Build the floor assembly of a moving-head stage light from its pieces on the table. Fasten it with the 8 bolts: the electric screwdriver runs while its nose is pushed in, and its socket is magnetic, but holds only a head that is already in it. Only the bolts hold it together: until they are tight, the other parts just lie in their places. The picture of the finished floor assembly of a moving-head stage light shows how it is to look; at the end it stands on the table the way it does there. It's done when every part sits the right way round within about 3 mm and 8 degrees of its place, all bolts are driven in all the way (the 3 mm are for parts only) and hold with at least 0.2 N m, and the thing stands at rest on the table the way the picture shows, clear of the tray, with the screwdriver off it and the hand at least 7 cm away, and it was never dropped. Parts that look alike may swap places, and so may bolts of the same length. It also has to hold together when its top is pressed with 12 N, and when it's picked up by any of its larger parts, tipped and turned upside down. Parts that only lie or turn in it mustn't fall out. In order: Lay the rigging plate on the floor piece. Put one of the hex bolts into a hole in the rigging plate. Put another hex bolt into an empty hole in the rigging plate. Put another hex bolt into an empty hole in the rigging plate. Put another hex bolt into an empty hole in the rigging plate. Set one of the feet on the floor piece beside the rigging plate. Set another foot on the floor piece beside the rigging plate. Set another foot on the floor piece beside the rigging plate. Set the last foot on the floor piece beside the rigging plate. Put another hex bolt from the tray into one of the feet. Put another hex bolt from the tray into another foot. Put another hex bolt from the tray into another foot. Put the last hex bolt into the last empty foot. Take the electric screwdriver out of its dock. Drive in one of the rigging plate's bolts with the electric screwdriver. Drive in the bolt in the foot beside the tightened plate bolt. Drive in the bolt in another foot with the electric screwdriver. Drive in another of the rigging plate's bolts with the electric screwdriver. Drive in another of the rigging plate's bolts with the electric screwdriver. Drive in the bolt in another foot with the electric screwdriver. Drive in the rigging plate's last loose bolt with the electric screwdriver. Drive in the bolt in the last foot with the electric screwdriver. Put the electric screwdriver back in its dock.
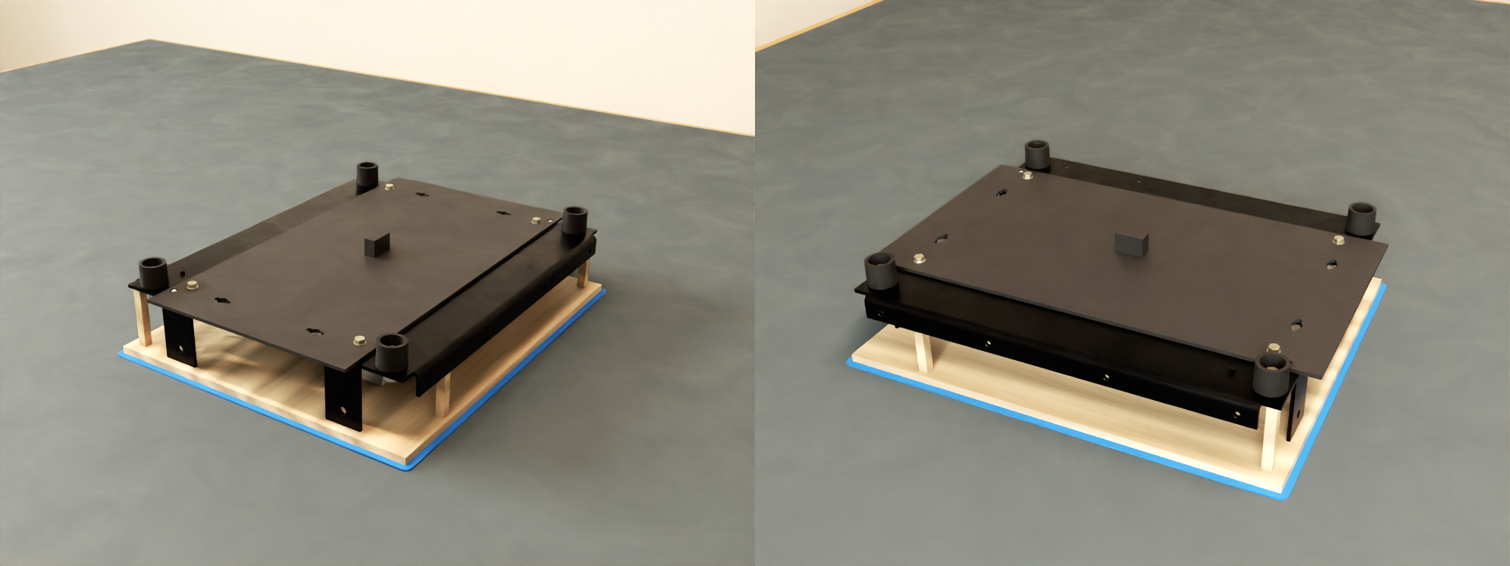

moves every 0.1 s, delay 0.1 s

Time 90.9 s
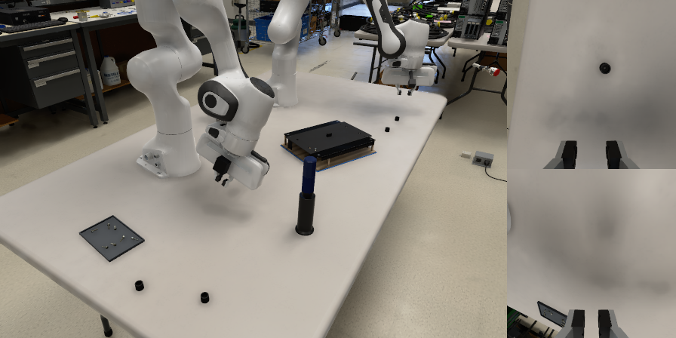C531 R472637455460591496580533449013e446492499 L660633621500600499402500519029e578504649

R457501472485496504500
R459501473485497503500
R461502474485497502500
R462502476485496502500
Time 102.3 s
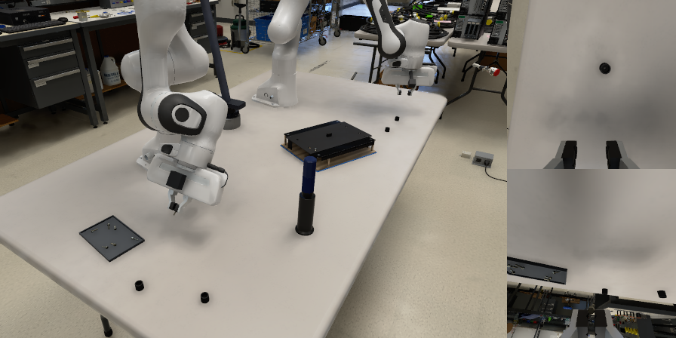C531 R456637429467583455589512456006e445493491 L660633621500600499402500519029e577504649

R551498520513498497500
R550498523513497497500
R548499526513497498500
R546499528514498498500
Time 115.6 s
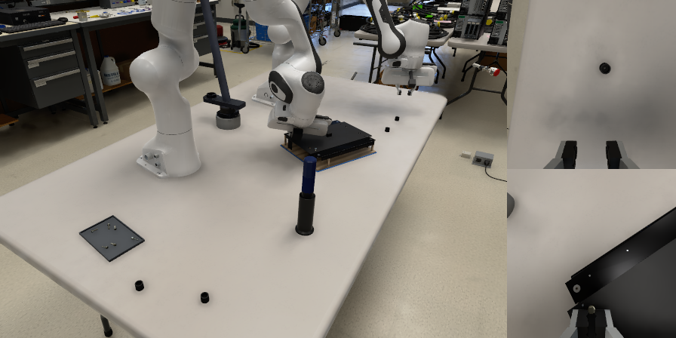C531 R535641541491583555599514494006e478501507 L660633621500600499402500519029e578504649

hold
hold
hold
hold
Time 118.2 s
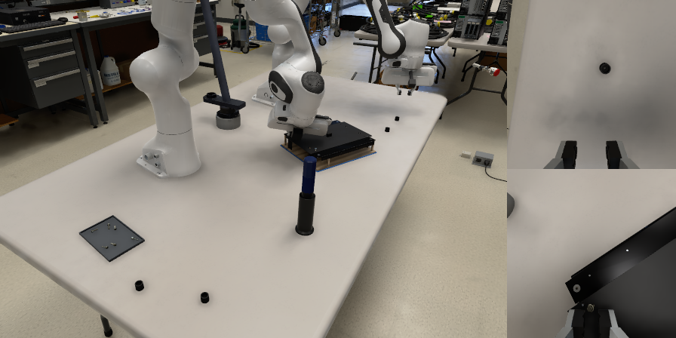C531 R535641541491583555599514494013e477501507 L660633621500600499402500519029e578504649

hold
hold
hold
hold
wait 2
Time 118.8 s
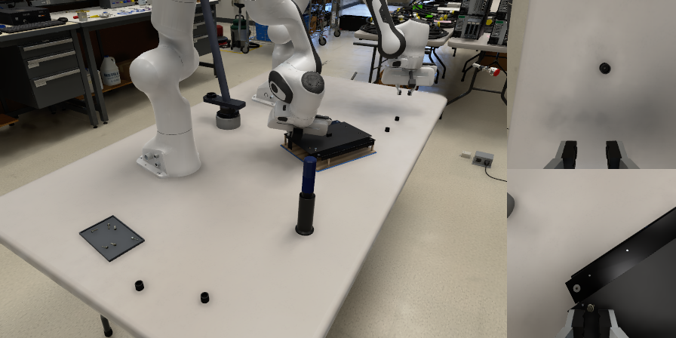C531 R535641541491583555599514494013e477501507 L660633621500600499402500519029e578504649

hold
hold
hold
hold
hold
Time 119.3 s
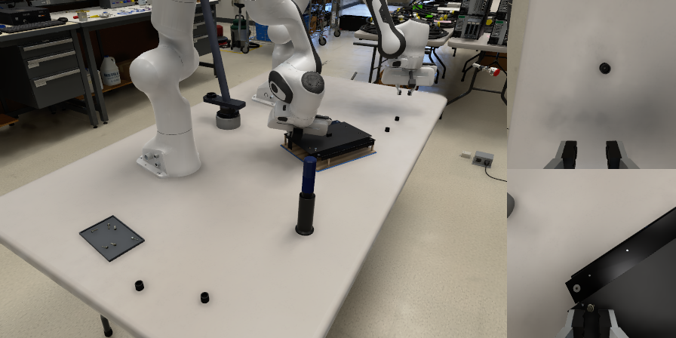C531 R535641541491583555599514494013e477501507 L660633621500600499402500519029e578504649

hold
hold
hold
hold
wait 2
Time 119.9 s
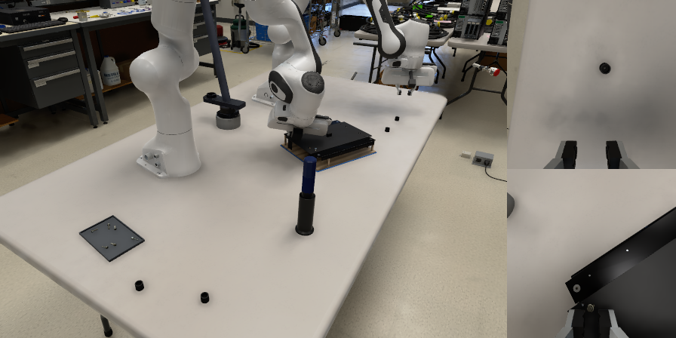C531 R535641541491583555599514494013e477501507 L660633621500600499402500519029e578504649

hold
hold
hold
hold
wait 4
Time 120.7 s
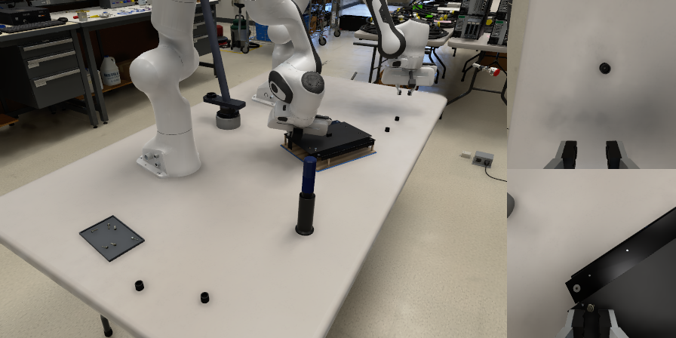C531 R535641541491583555599514494013e477501507 L660633621500600499402500519029e578504649

hold
hold
hold
hold
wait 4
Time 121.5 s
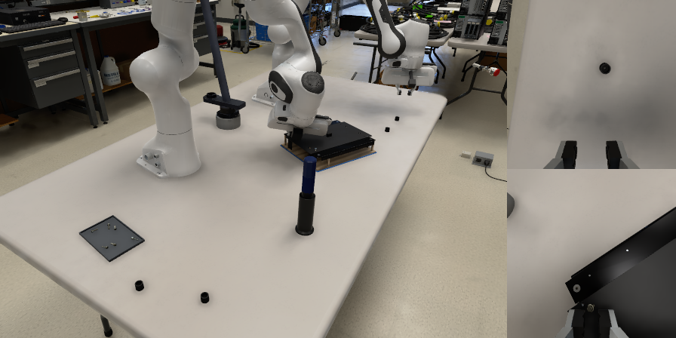C531 R535641541491583555599514494013e477501507 L660633621500600499402500519029e578504649

hold
hold
hold
hold
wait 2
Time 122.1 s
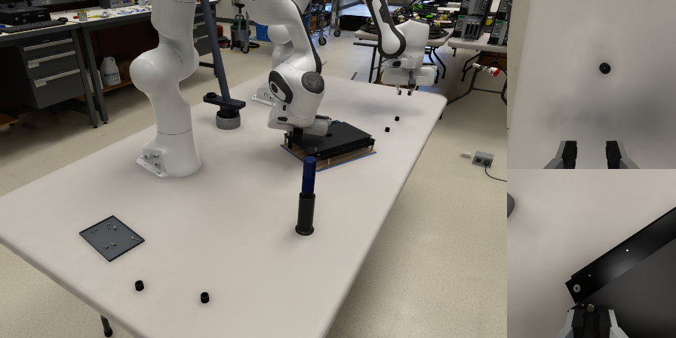C531 R535641541491583555599514494013e477501507 L660633621500600499402500519029e578504649

hold
hold
hold
hold
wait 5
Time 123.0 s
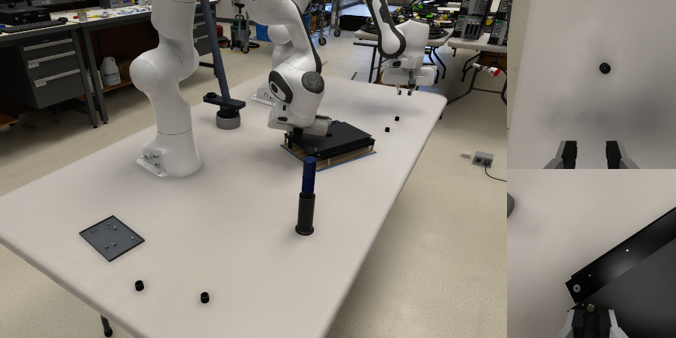C531 R535641541491583555599514494013e477501507 L660633621500600499402500519029e578504649

hold
hold
hold
hold
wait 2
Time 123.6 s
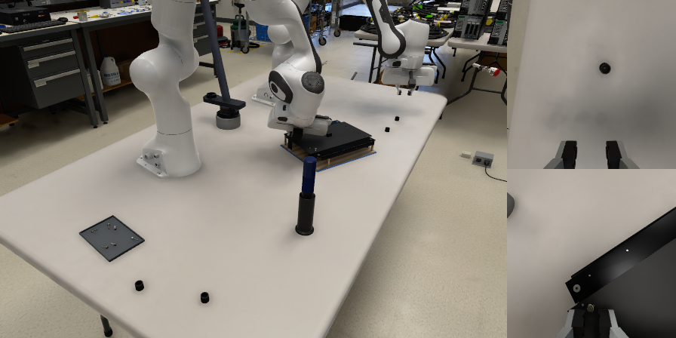C531 R535641541491583555599514494013e477501507 L660633621500600499402500519029e578504649

hold
hold
hold
hold
hold
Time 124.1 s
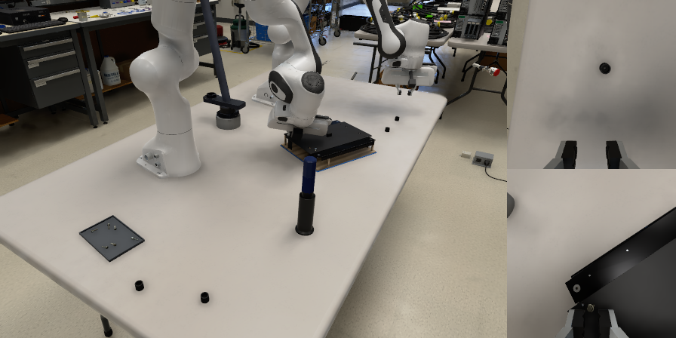C531 R535641541491583555599514494013e477501507 L660633621500600499402500519029e578504649

hold
hold
hold
hold
hold
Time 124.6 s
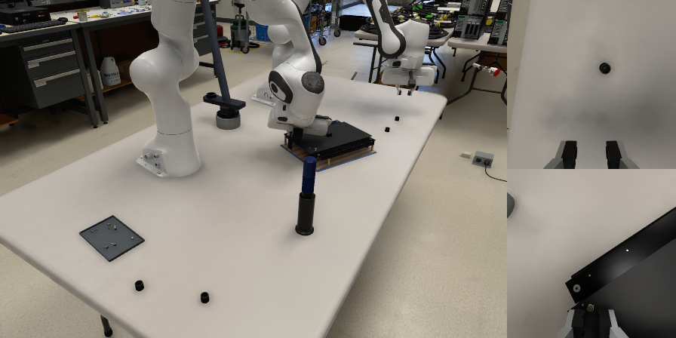C531 R535641541491583555599514494013e477501507 L660633621500600499402500519029e578504649

R500497500
R499491500
R496486496500500501500
R490484490500501502500
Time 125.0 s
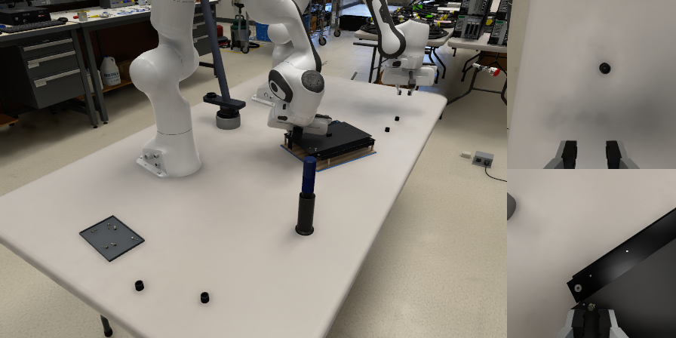C531 R535638541491583555599515494013e474499508 L660633621500600499402500519029e578504649

R483487480499503505500
R475491471498505509500
R469496465498508515500
R466499465497512520500
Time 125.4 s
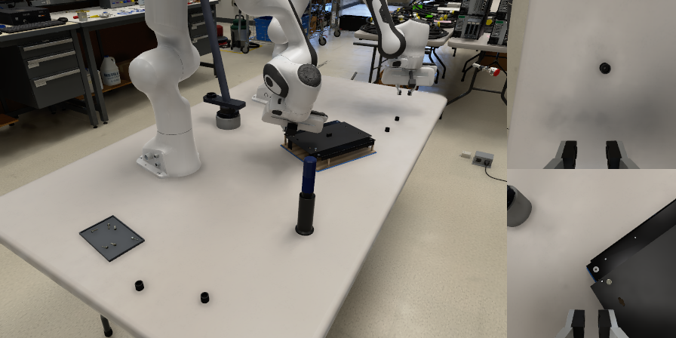C531 R526634532487583554596524488013e465495509 L660633621500600499402500519029e578504649

R465502465495514523500
R466503465494515523500
R467503465493516523500
R467502466493516523500
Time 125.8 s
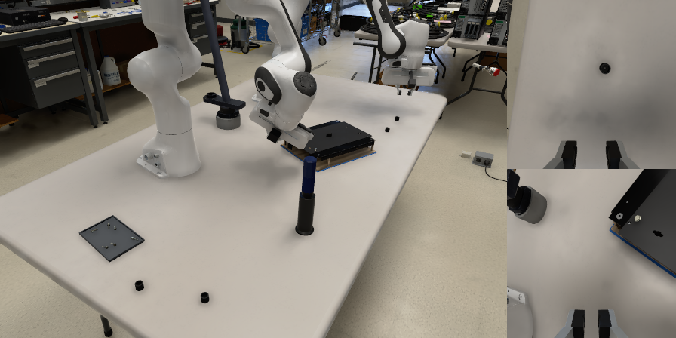C531 R512634517472580554580550467013e462494506 L660633621500600499402500519029e578504649

R466503467492516523500
R464503466491516523500
R462503465490516522500
R462502463490516521500
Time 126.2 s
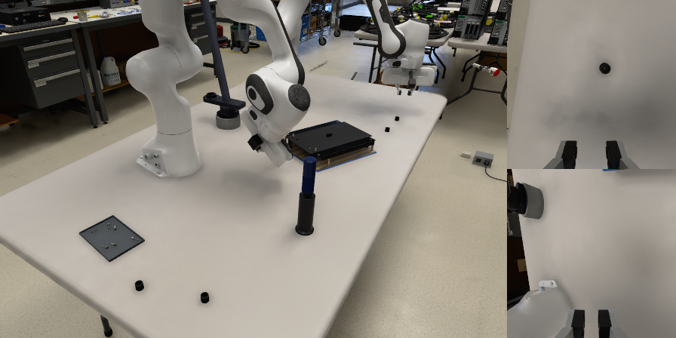C531 R497635503460575553549567444013e461494501 L660633621500600499402500519029e578504649

R461501463489517521500
R460502463489517520500
R458503464488517519500
R458503464488518519500
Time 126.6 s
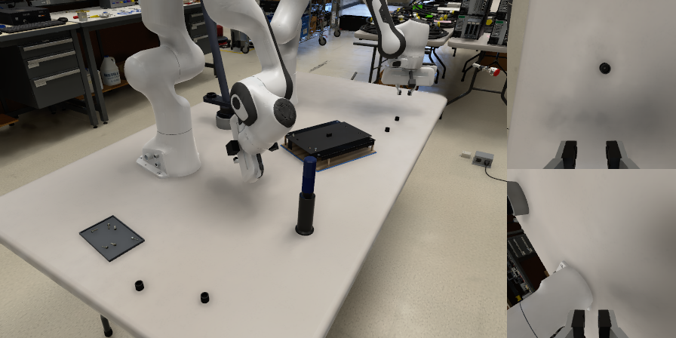C531 R481636488453570554513566426013e458495495 L660633621500600499402500519029e578504649

R458502464488518518500
R458502463488518517500
R458503463488518517500
R458503463489519516500
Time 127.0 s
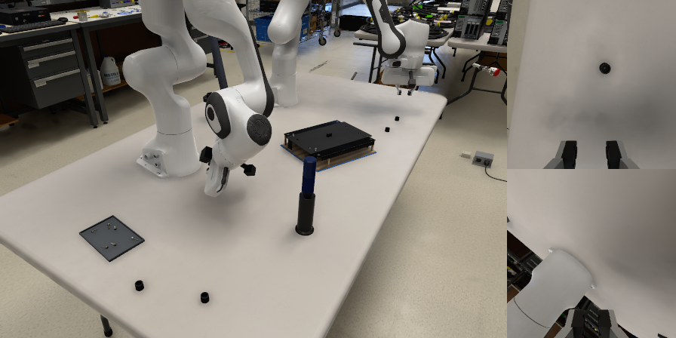C531 R463636473451567556476551418013e455496489 L660633621500600499402500519029e577504649

R457503464489519515500
R457503465489519514500
R457504467490519513500
R457504466490520513500
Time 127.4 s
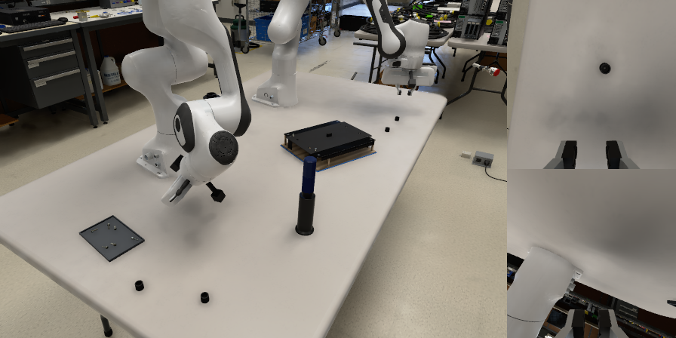C531 R445637459454566560444531423013e453498481 L660633621500600499402500519029e577504649

R458503466491521512500
R458502466492521511500
R457504466493520510500
R457507467494519509500
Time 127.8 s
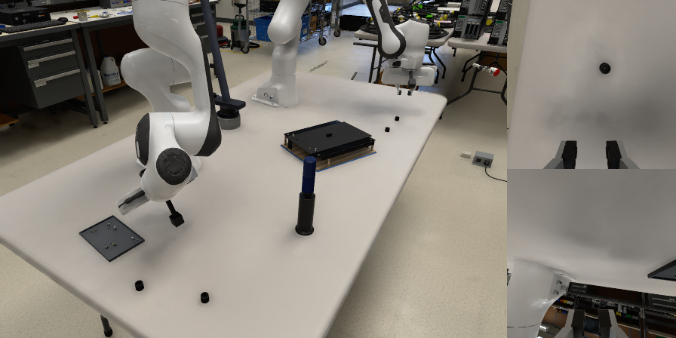C531 R428638445463566565419511442013e451502472 L660633621500600499402500519029e577504649

R460511471496516507500
R466516476497511505500
R475518483498506504500
R486518490
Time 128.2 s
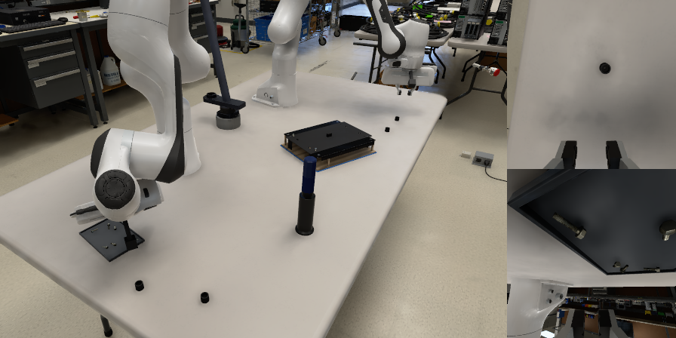C531 R412643434471566569408501460013e450510461 L660633621500600499402500519029e578504649

R493516494
R497514497499500500500
R499509500
R500505500
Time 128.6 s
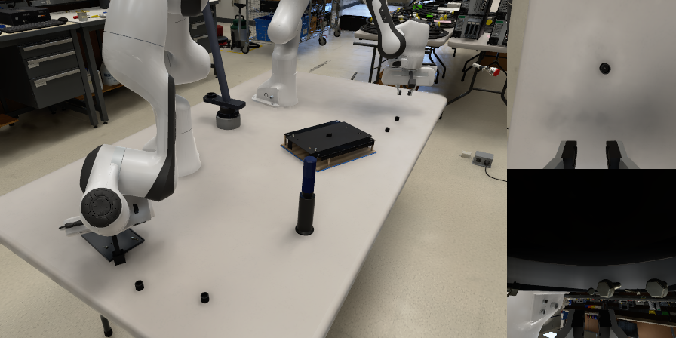C531 R409649432471566569408500462013e451514456 L660633621500600499402500519029e577504649

hold
hold
hold
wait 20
R500502501
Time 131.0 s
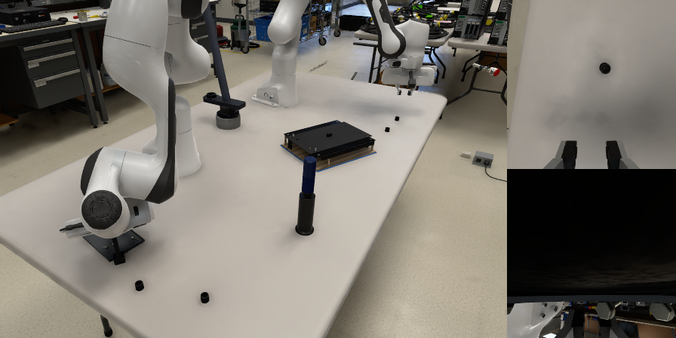C531 R410650432471567569408500461013e451515456 L660633621500600499402500519029e578504649

R500504501
R500505501
R500504500
R500503500
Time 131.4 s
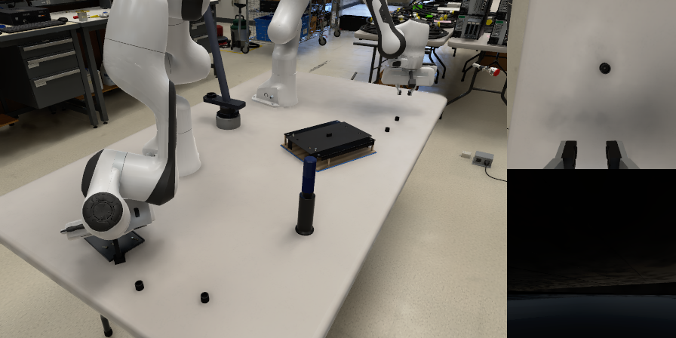C531 R410652433471567569408500462013e451516455 L660633621500600499402500519029e578504649

hold
R500501500
R500500500500500500487
hold
hold
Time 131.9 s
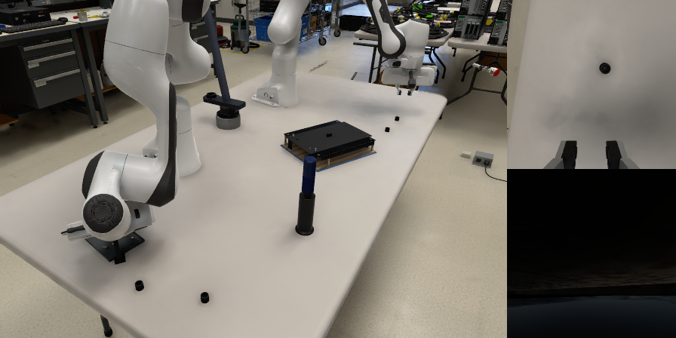C531 R410652433471567569408500462012e451516455 L660633621500600499402500519029e578504649

R500500500
hold
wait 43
R500497500
R500490500
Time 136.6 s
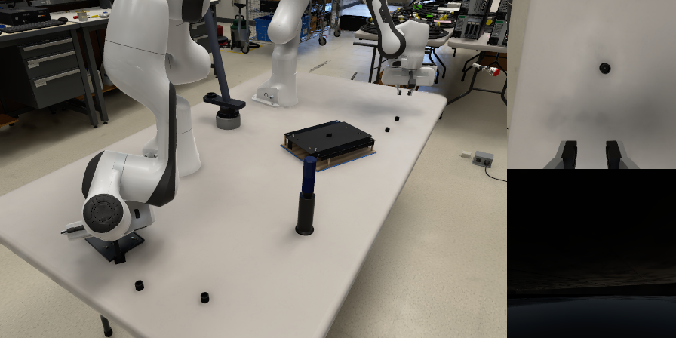C531 R410652433471567569408500462006e451516455 L660633621500600499402500519029e578504649

R502483501
R507478504500499499500
R516477508501499498500
R527477513501498496500
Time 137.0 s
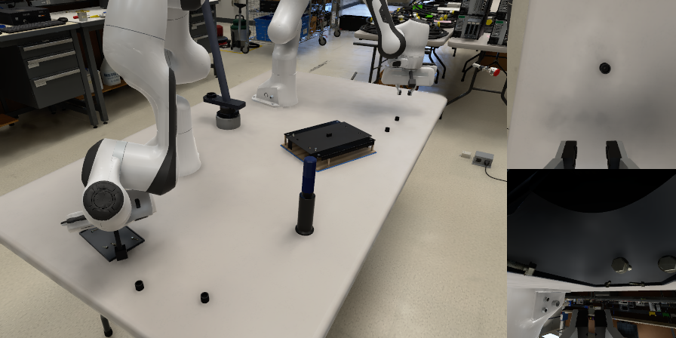C531 R413644434471567568408501461006e450509462 L660633621500600499402500519029e578504649

R537480518501496494500
R543484520502494491500
R547489522502493488500
R549494523502492485500
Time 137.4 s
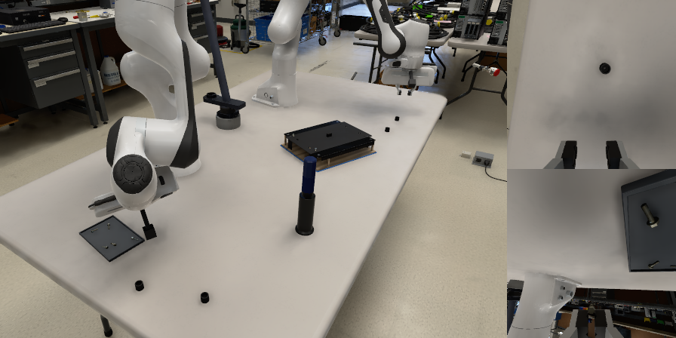C531 R430637442474570567412512453006e449501474 L660633621500600499402500519029e578504649

R549497523502491484500
R549499524501490484500
R549499524501490483500
R549499525501490483500
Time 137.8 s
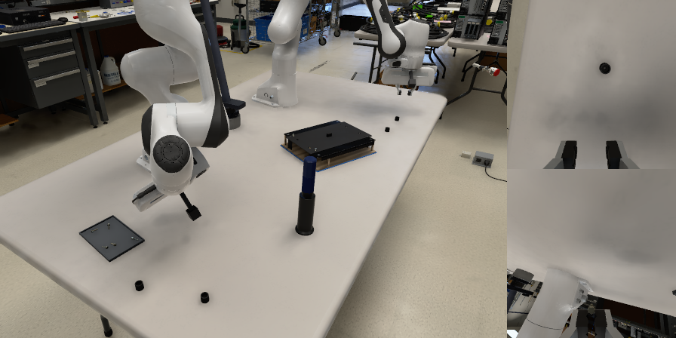C531 R451636452480574565426532441006e449497482 L660633621500600499402500519029e578504649

R548500525500490483500
R547500526500490483500
R547499527500490484500
R548498527499490484500
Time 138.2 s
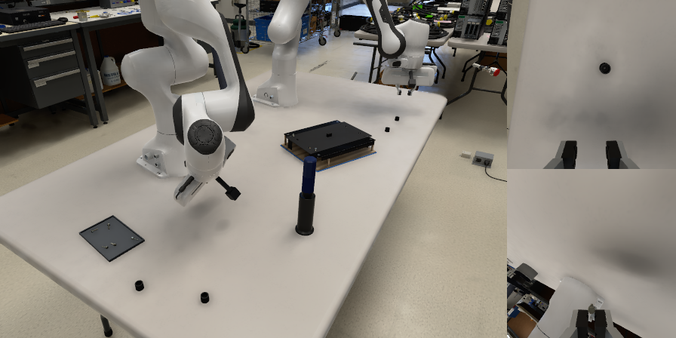C531 R470636463488577563445547431006e451495489 L660633621500600499402500519029e578504649

R549498526499489484500
R549498526499489483500
R548498527498489484500
R547498526498490484500
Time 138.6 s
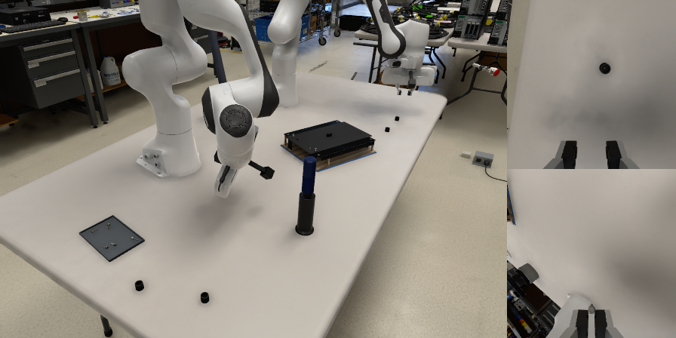C531 R491635474495580559469555423006e453493495 L660633621500600499402500519029e578504649

R546498527498489484500
R547499527498489484500
R547500528497489484500
R548500528497488484500
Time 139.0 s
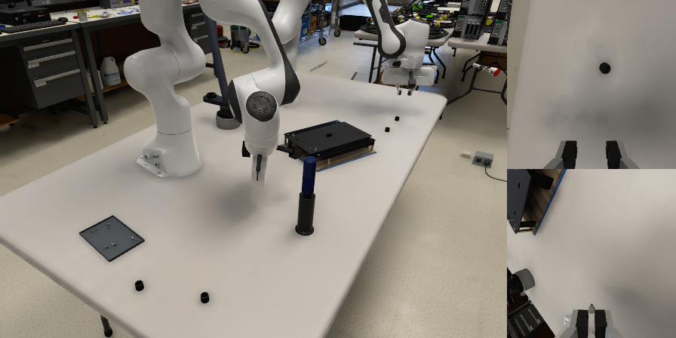C531 R510634485503583556494556418006e458494499 L660633621500600499402500519029e578504649

R549500528496488485500
R549500529496488485500
R548500531496489485500
R548499531496489485500
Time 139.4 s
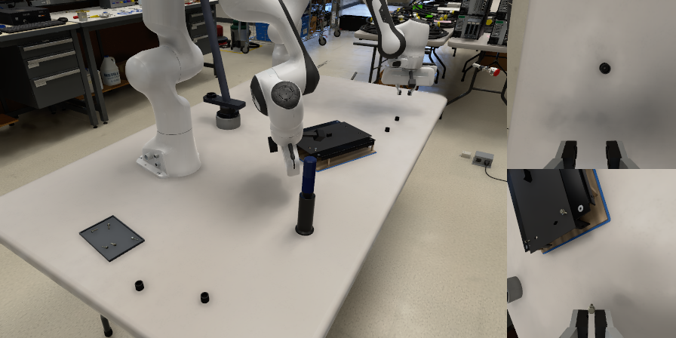C531 R530634497511584553521550416006e464495501 L660633621500600499402500519029e577504649

R548498531496488485500
R548497530495488485500
R548498530495488485500
R548499531494488486500
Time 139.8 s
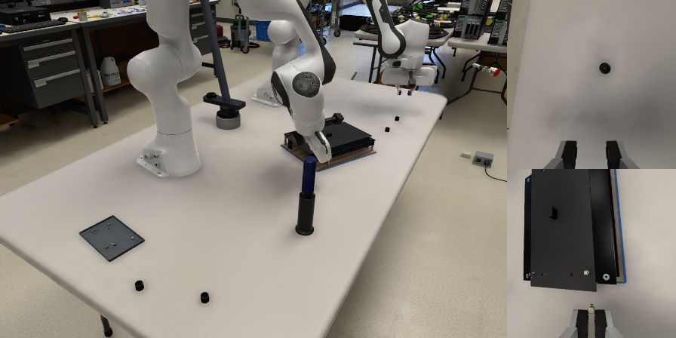C531 R550633509519585550545537419006e472498502 L660633621500600499402500519029e577504649

R548500531494488486500
R547499530494488486500
R546499529494489486500
R547499530493489486500
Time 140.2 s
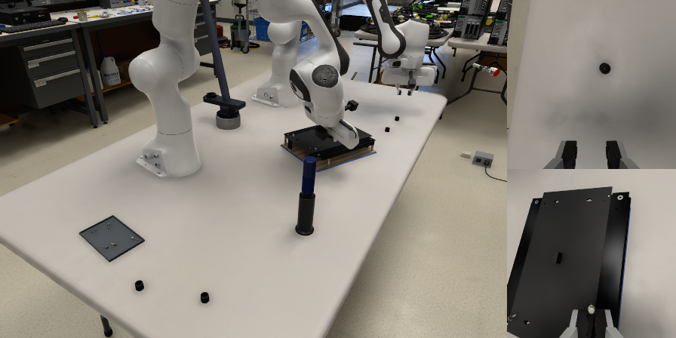C531 R569633522527585546564520426006e482504503 L660633621500600499402500519029e577504649

R547500531494490488500
R545500530495492490500
R541501527496494492500
R534504523497496494500
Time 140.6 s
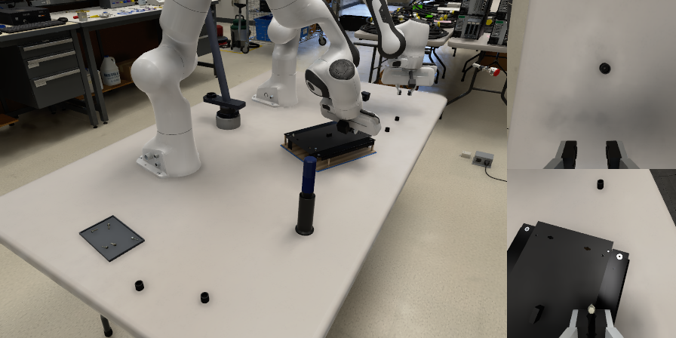C531 R587633534532584543575505435006e492511505 L660633621500600499402500519029e577504649

R526507517498498496500
R518509512
R512509508
R508510504
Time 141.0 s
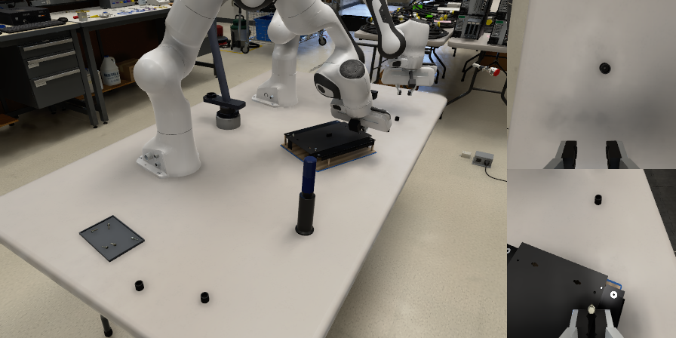C531 R595636540534584543577501436006e498517508 L660633621500600499402500519029e577504649

R505510502
R502510501
R501507500
R500503499500500500500
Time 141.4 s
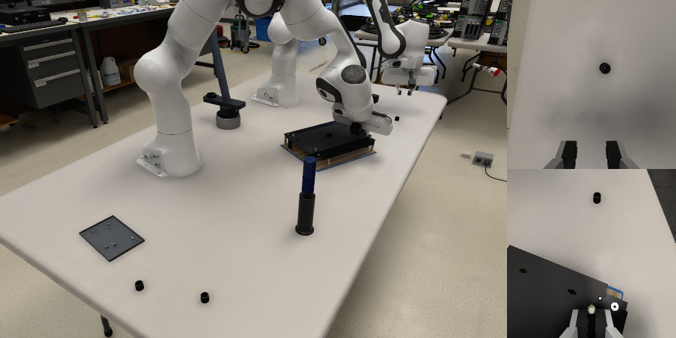C531 R597639540534584543577501436006e501520507 L660633621500600499402500519029e578504649

hold
hold
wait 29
R500501500
R500502500
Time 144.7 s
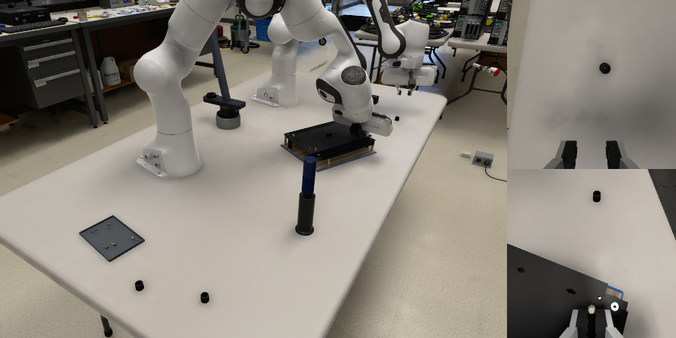C531 R597640540534584543577501436006e501520507 L660633621500600499402500519029e578504649

R500503500
R500502500
R500502500
R500502500
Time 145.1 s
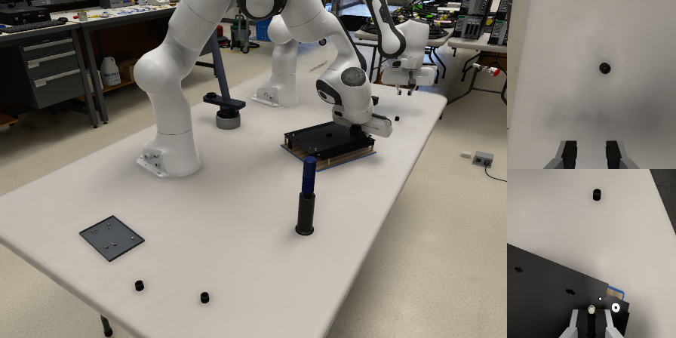C531 R597641540534584543577501436006e501521507 L660633621500600499402500519029e578504649

R500503500
hold
hold
hold
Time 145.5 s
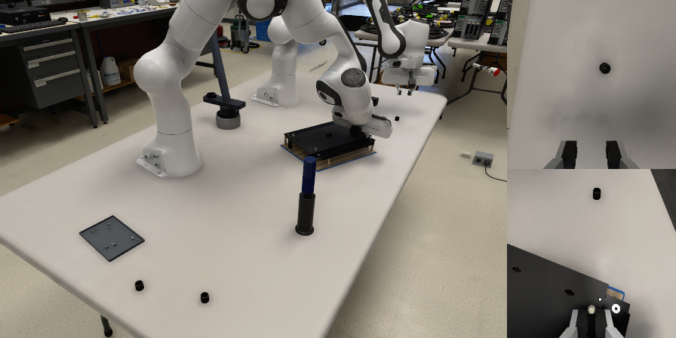C531 R597641540534584543577501436006e501521506 L660633621500600499402500519029e578504649

hold
hold
hold
hold
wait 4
